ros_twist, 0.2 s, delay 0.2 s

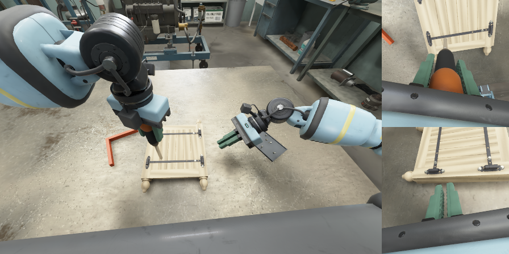R 448 -140 837, -14 79 -59, 99 16 -2, 7. L 417 79 973, 0 0 -100, -43 -90 0, 37. Base. Head -5 52. Camera 202 -6 1265, 61 -5 -79, -9 -100 0

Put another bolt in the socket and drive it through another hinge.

right_twist: {linear: {x: -0.022, y: -0.246, z: -0.027}, angular: {x: -1.20, y: -0.07, z: -0.07}}
right_gripper: {position: 0.009}
left_twist: {linear: {x: -0.001, y: 0.027, z: -0.011}, angular: {x: 0.00, y: 0.00, z: 0.00}}
left_gripper: {position: 0.000}
cmd_vel: {linear: {x: 0.000, y: 0.000}, angular: {z: 0.00}}
head: {pan: 0.00, tilt: 0.00}
